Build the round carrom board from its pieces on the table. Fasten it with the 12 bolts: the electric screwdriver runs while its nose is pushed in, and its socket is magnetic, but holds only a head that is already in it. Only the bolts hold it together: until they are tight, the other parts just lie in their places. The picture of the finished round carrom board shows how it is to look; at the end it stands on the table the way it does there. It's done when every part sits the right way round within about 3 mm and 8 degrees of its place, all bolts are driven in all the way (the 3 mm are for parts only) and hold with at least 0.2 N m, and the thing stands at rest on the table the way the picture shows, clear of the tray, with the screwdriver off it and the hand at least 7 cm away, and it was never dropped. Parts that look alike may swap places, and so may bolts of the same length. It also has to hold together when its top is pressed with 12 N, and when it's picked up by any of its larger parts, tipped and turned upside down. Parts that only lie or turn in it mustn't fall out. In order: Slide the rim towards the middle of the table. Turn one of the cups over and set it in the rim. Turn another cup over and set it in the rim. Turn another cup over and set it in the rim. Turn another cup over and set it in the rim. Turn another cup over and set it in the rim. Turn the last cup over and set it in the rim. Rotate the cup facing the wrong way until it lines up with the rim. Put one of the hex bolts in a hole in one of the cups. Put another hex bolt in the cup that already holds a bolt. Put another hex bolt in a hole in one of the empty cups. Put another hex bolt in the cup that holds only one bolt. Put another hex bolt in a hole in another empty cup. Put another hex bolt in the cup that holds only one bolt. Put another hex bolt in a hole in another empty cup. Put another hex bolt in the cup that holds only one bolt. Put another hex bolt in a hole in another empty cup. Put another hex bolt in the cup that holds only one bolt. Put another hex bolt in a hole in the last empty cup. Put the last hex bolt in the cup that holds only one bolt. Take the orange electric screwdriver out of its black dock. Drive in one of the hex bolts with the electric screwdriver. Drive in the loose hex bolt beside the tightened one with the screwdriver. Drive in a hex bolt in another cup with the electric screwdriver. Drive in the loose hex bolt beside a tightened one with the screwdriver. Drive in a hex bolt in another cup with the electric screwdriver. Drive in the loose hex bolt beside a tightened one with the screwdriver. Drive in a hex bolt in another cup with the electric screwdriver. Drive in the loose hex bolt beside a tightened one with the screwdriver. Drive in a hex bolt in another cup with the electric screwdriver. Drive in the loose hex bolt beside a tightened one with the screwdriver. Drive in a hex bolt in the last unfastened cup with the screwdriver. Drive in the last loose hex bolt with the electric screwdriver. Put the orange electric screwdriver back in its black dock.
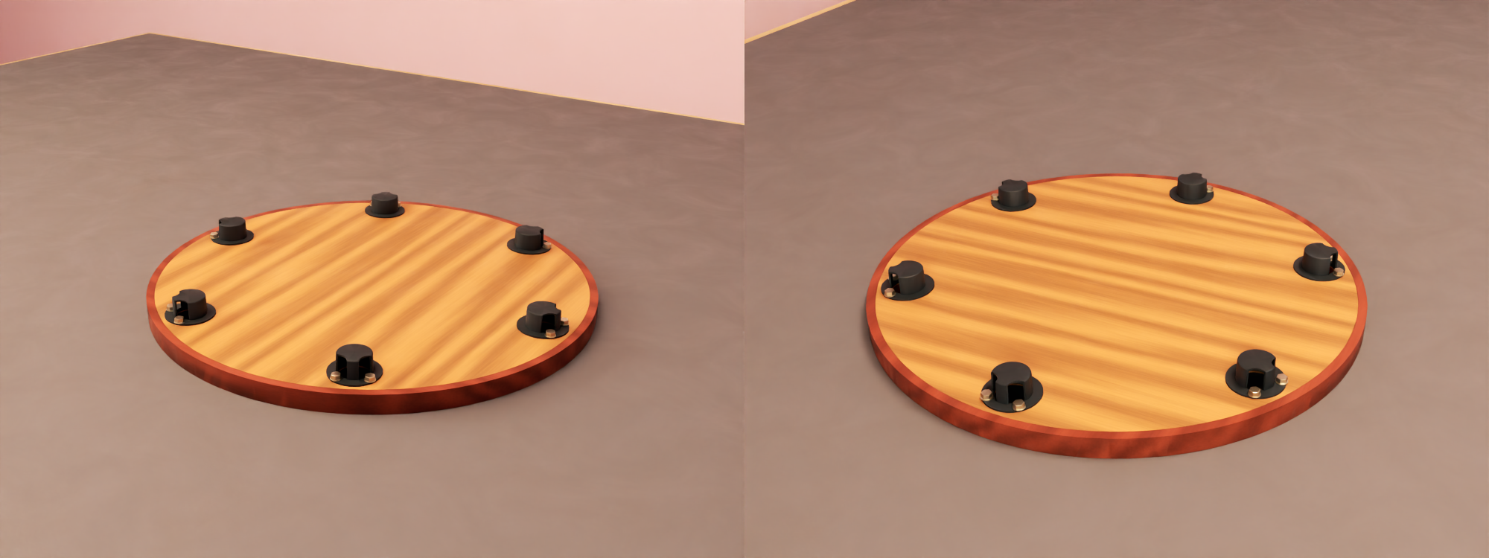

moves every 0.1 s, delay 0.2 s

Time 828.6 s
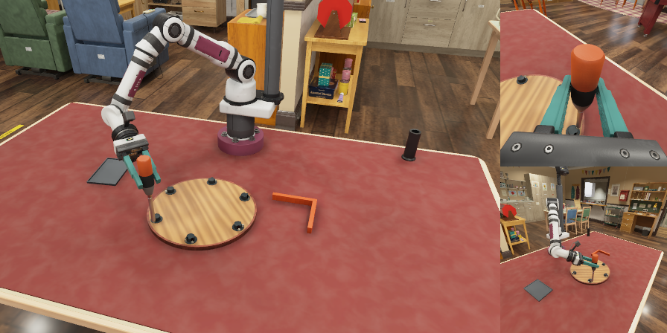C533 R440645449549537421415500448034

R500501501
R500501500
R500502500
hold
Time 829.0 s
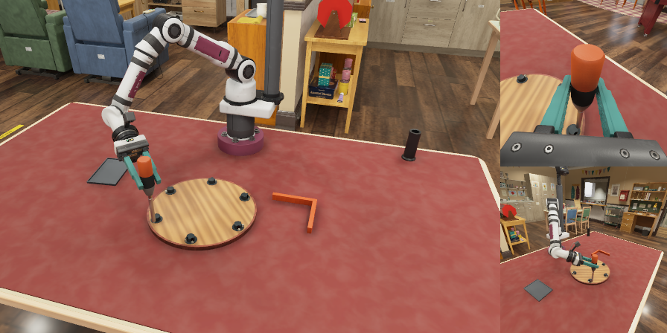C533 R440646449549537421415500448034

hold
hold
hold
R500501501
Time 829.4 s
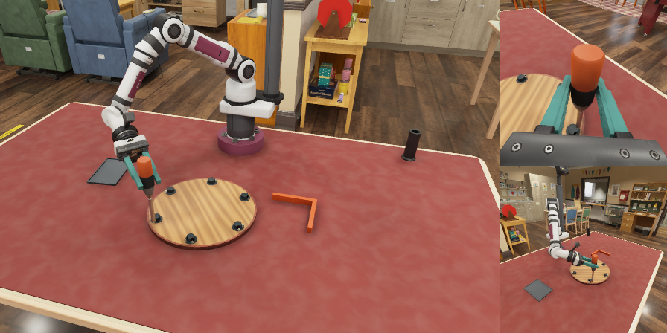C533 R440646449549537421415500448034

hold
R500502502
hold
R499502501
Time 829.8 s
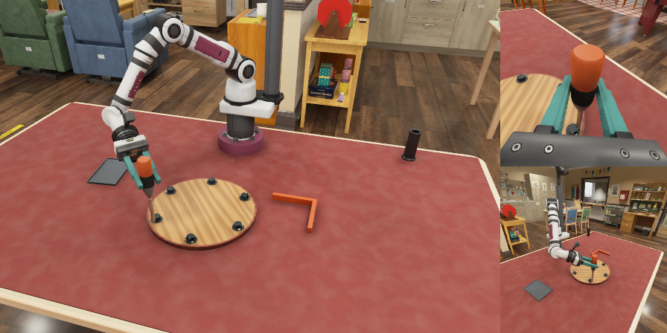C533 R440646449549537421415500448034

hold
hold
R500503500
hold
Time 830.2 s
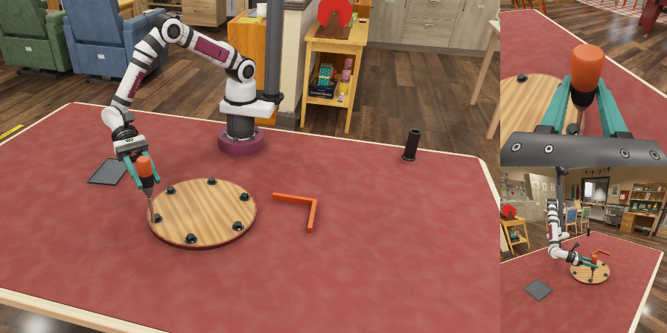C533 R440646449549536421415500448034

R501504500
R501504500
R501504500
R500504500
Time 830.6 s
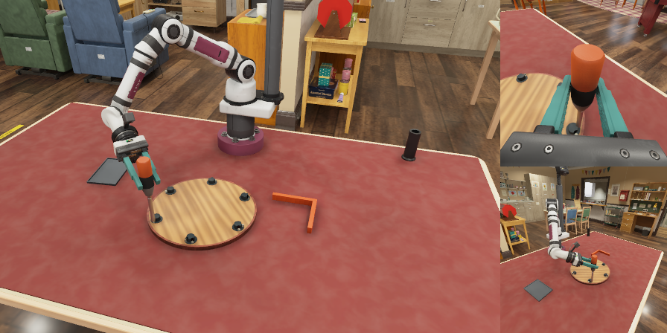C533 R440647449549537421415500448034

hold
R500503500
hold
hold
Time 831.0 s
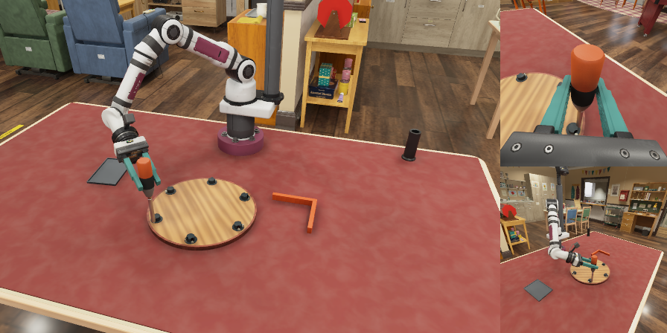C533 R440647449549537421415500448034

hold
hold
hold
hold
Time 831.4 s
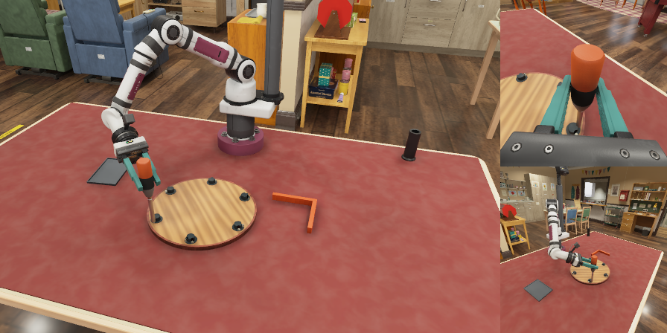C533 R440647449549537421415500448034

hold
hold
hold
hold
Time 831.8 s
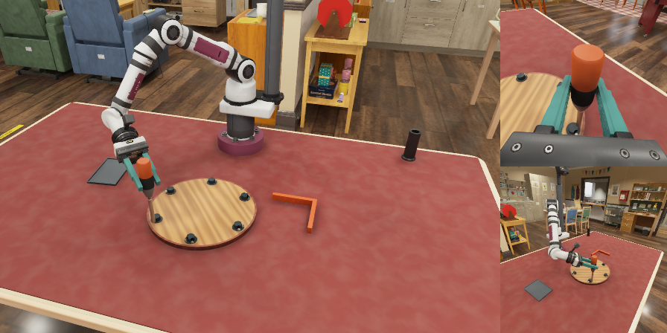C533 R440647449549537421415500448034

hold
hold
hold
hold
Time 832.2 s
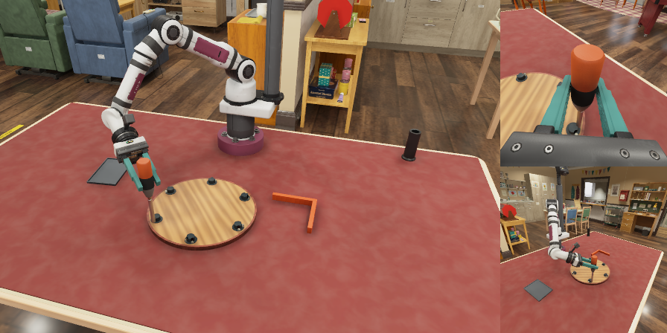C533 R440647449549537421415500448034

hold
hold
hold
hold
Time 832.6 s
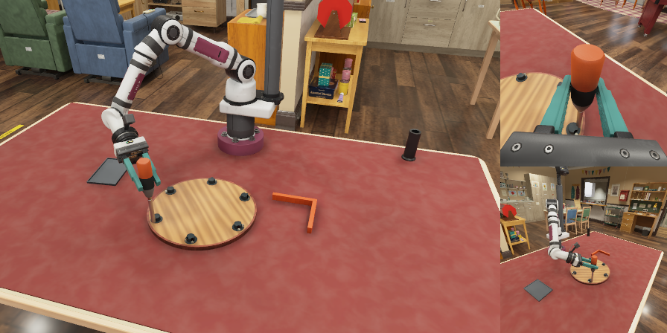C533 R440647449549537421415500448034

hold
R500503500
hold
hold
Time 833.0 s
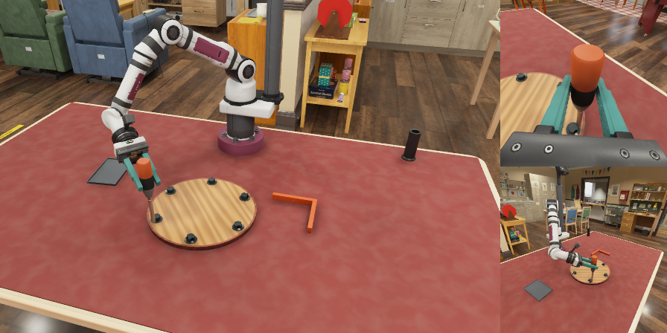C533 R440648449549537421415500448034

hold
hold
R500503500
hold
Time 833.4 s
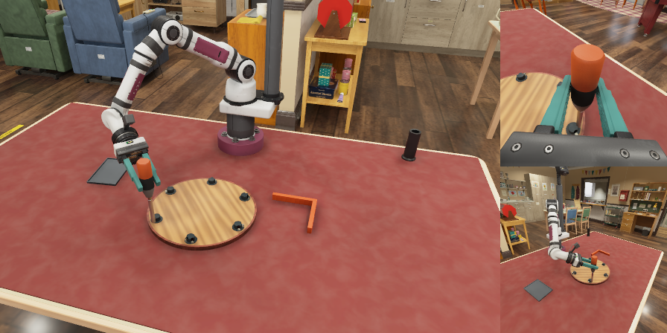C533 R440648449549537421415500448034

hold
hold
hold
R500503500
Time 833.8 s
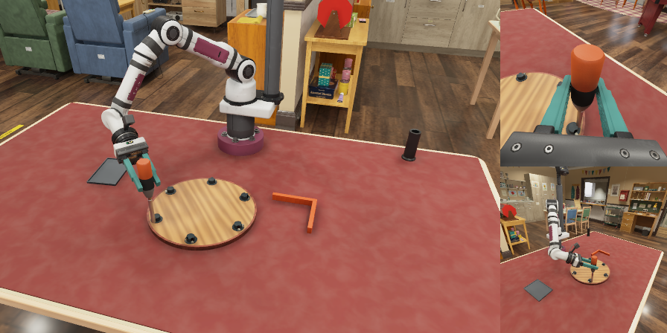C533 R440648449549537421415501448034

hold
hold
hold
hold
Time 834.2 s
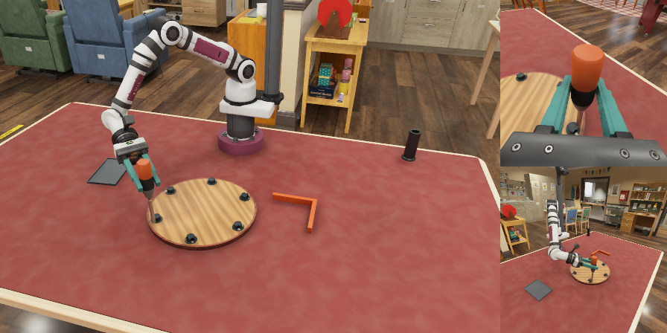C533 R440648449550537421415500447034

hold
R500503500
hold
hold
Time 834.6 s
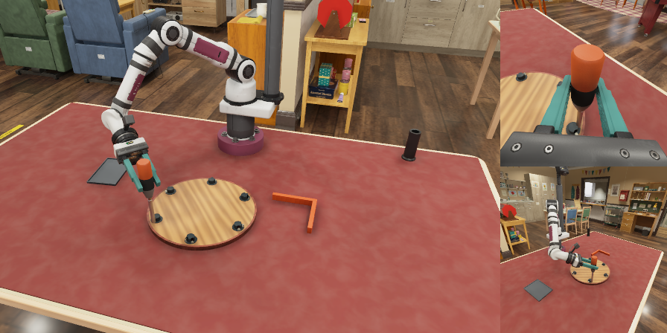C533 R440648449549537421415501447034

hold
hold
R500503501
hold
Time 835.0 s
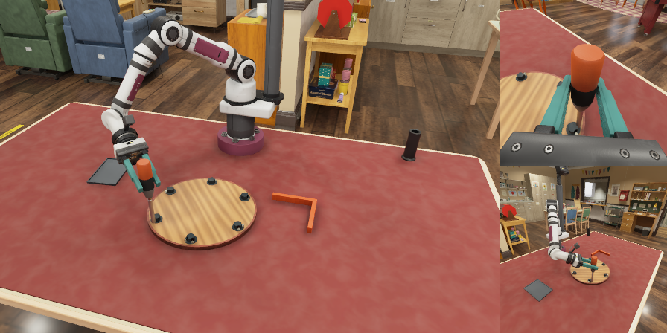C533 R440648449549536421415501448034

hold
hold
hold
hold
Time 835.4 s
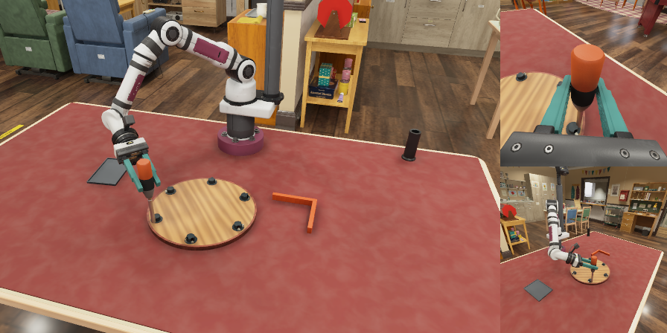C533 R440648449549536421415500448034

hold
hold
hold
hold
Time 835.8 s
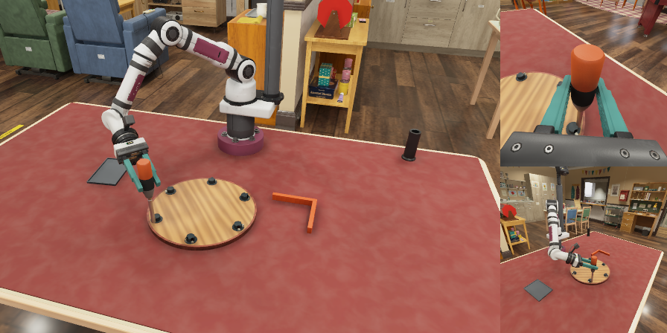C533 R440648449549536421415500448034

hold
hold
hold
hold
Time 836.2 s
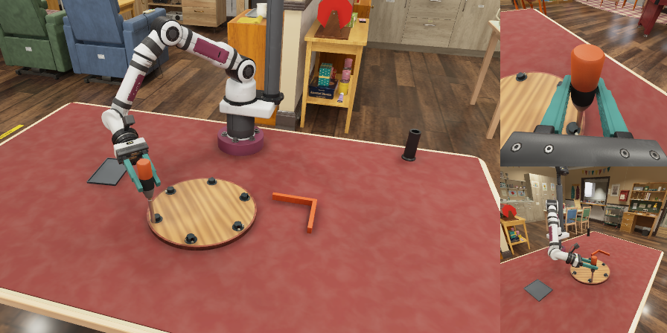C533 R440648449549536421415500448034

hold
hold
hold
hold
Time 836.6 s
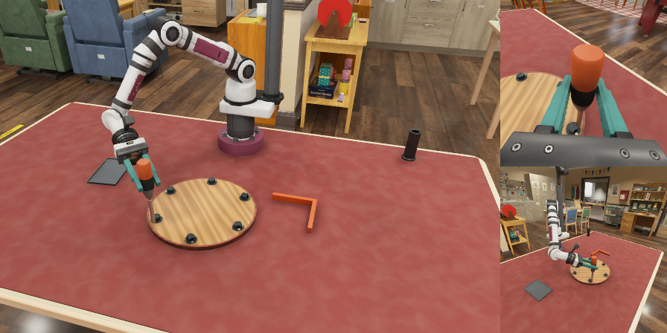C533 R440648449549536421415500448034

hold
hold
hold
hold
